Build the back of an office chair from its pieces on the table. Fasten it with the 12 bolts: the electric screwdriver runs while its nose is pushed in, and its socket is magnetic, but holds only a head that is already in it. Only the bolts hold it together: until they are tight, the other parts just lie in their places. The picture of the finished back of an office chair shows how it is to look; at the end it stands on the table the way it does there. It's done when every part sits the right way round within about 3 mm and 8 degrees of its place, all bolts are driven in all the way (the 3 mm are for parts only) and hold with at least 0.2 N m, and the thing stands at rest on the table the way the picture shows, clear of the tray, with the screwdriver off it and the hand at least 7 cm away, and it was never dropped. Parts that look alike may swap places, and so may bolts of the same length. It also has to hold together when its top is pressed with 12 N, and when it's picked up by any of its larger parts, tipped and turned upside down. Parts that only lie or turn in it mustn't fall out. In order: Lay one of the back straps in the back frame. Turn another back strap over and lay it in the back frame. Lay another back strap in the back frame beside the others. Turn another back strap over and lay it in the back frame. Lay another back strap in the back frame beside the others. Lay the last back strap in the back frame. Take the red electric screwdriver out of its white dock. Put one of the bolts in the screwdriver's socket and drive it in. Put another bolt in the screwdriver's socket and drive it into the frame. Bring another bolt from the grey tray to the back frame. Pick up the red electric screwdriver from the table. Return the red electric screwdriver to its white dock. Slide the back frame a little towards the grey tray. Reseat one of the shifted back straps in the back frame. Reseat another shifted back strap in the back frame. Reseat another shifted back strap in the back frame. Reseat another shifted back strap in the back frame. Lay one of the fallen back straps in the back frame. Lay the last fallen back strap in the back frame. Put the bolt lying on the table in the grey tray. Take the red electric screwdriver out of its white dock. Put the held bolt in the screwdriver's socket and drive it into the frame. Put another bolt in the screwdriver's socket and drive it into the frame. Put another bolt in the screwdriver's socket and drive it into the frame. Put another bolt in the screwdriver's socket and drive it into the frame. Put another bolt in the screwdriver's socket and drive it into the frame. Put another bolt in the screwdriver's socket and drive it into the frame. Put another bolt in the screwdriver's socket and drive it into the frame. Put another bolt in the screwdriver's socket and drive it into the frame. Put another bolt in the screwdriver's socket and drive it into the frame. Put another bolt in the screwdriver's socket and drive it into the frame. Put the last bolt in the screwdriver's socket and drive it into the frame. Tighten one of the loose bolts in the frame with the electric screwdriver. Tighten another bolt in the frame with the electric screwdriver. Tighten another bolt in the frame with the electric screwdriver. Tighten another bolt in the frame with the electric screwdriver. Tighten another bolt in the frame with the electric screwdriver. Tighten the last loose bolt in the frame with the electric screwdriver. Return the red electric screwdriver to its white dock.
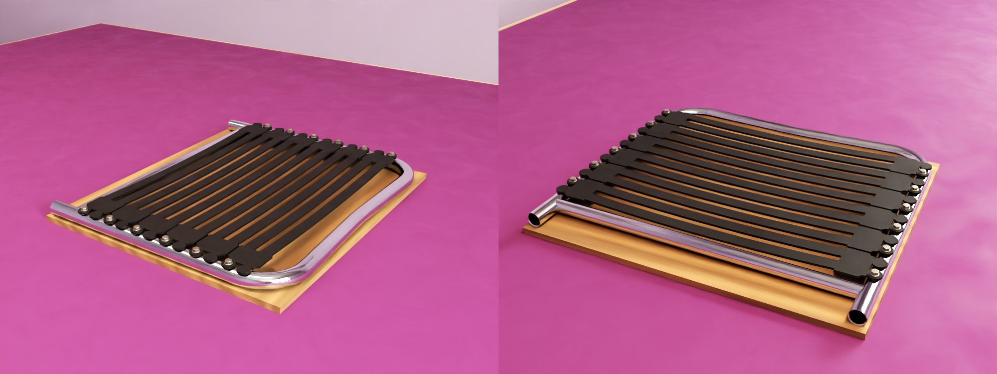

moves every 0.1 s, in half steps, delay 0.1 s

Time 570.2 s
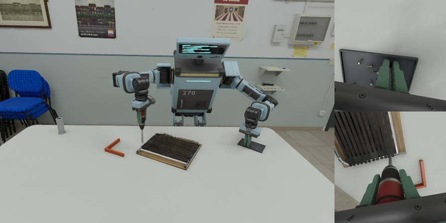C522 R471620496500600501455501411037e430575560 L633664508501600500428501570006e683615566

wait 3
L502500500500500502505
hold
L500500502500500500500
hold
